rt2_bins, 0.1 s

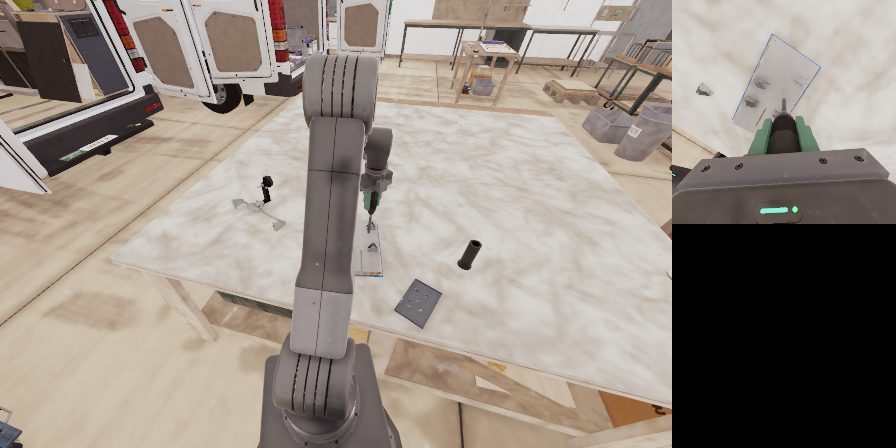R 573 -221 193, 0 0 -100, 43 -90 0, 32. Base. Camera -86 -12 736, 72 -10 -68, -13 -99 0

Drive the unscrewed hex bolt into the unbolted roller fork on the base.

0 129 128 130 128 127 154 255 128 128 128
